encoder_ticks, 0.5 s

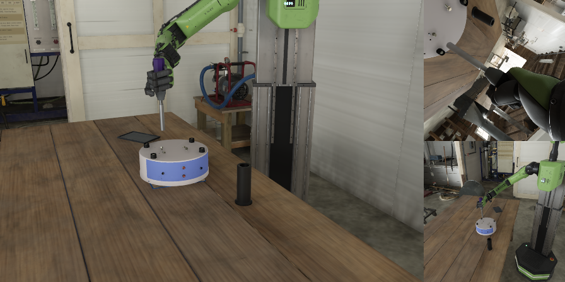R joints -12 55 101 -13 -35, 549 -473 297, 76 -63 -17, 61 78 -15, 0, tips 35 65 102, 20 37 69, 6 37 68, -9 33 65. Torso joints 815. Base. Camera 1683 -234 508, -95 -4 -31, -4 100 -1
1917,2679,3195,1898,1647,0,35,65,102,20,37,69,6,37,68,-9,33,65,815,0,0,2048

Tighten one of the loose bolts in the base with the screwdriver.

1933,2626,3221,1902,1586,0,34,72,97,21,44,55,5,44,55,-9,40,48,816,0,0,2049
